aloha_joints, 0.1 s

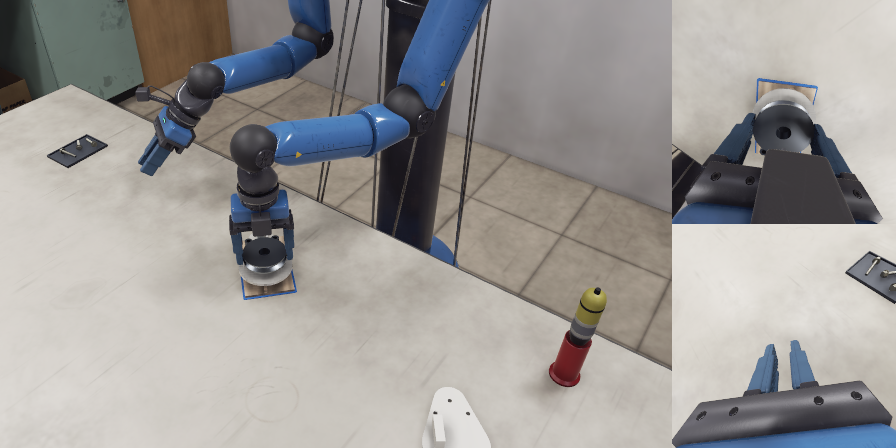R joints 4 -15 114 -21 -62 -149, 470 -309 66, 56 -35 -75, -52 -85 0, 21. L joints -19 18 85 0 -103 64, 519 67 59, 0 0 -100, 71 -70 0, 78. Torso joints 677. Base. Camera 1096 659 818, -61 -46 -65, -60 80 0
[-0.329, 0.307, 1.491, -0.003, -1.796, 1.117, 0.83, 0.063, -0.257, 1.984, -0.360, -1.086, -2.593, 0.22, 0.677, 0.000, 0.000, 0.000]

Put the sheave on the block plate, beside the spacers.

[-0.329, 0.308, 1.486, -0.002, -1.794, 1.117, 0.73, 0.063, -0.258, 1.985, -0.360, -1.085, -2.593, 0.22, 0.677, 0.000, 0.000, 0.000]
